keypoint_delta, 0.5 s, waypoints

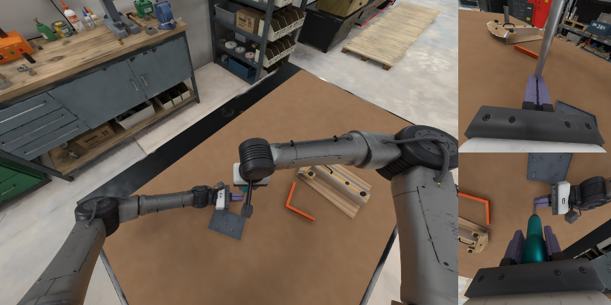R 59 479 162, 0 100 1, -100 0 -1, 34. L 48 676 164, 99 13 0, 0 0 -100, 1. Base. Head 0 60. Camera 751, 0 87 50, 100 0 0

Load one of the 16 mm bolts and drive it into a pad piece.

R500501501466500499534500499 L500500501500501504500501495 B500500500
